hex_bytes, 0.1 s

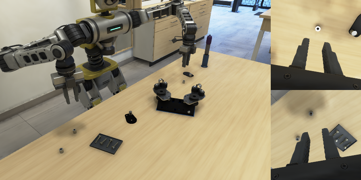R -254 464 704, 1 100 1, 87 -1 50, 24. L 298 507 1150, -1 100 0, 65 0 76, 26. Base. Camera 638, 0 51 86, 100 0 0

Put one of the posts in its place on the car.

80D7DB8F3800800800CB37FF80F8D07F67FA800C37800800800
